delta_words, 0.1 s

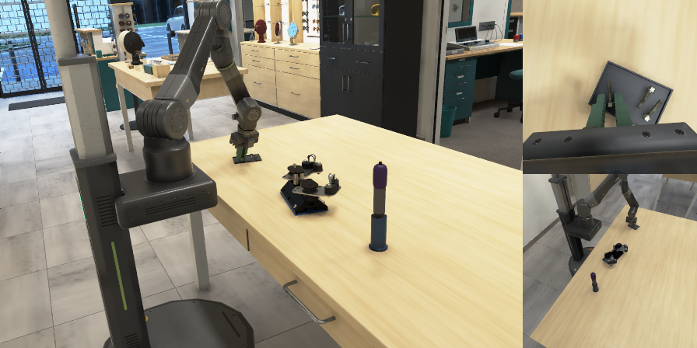R -123 599 1812, -24 92 30, 78 0 63, 13. Base. Camera 619, -2 35 94, 100 7 0

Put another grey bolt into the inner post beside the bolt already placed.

R up 10 close 13
